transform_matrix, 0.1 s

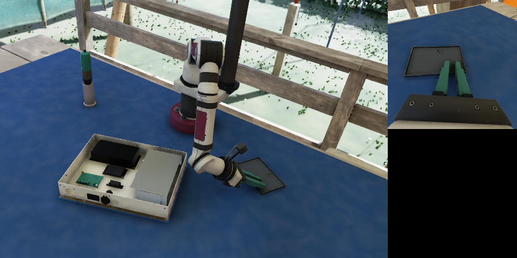R 160 353 17, -66 53 -53, 63 78 -1, 14. Camera 969 546 768, -71 -39 -58, -54 84 9
matrix: -0.408 0.632 -0.659 0.160 0.339 0.775 0.533 0.353 0.848 -0.006 -0.530 0.017; gripper: 0.014

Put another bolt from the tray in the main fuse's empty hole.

matrix: -0.407 0.632 -0.659 0.161 0.340 0.775 0.533 0.353 0.848 -0.007 -0.530 0.017; gripper: 0.000
